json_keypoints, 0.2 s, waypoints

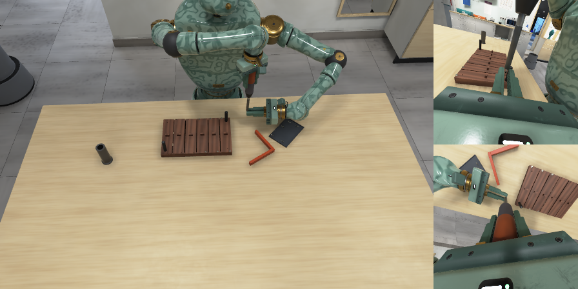R 439 119 295, 0 -1 -100, 50 -87 1, 34. L 440 128 122, -9 -99 -8, -100 9 0, 8. Base. Camera 1361 -21 1190, -58 0 -82, 2 100 -1
{"right": {"points": [438.2, 120.0, 414.7, 425.0, 142.7, 294.5, 452.1, 96.0, 294.9]}, "left": {"points": [450.1, 246.7, 132.2, 425.7, 128.8, 122.1, 453.9, 126.4, 122.1]}, "base": [0.0, 0.0, 0.000]}

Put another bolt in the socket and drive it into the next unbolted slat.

{"right": {"points": [438.2, 119.9, 415.9, 433.3, 128.5, 295.9, 443.3, 111.2, 295.9]}, "left": {"points": [449.6, 246.6, 131.9, 416.5, 129.4, 121.6, 462.4, 125.5, 121.6]}, "base": [-0.1, 0.0, 0.000]}
